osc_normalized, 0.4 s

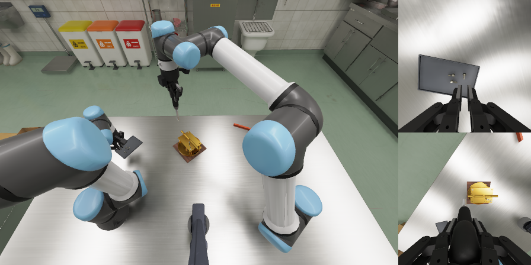R 504 110 364, 0 -1 -100, -78 -63 0, 35. L 402 459 75, 0 0 -100, -90 43 0, 10. Camera -86 -1 856, 60 -1 -80, -2 -100 0

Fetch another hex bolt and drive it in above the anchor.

[0.000, 0.000, 0.000, 0.000, 0.000, 0.000, 0.41, 0.006, 0.010, -0.178, -0.012, -0.009, -0.033, 0.76]
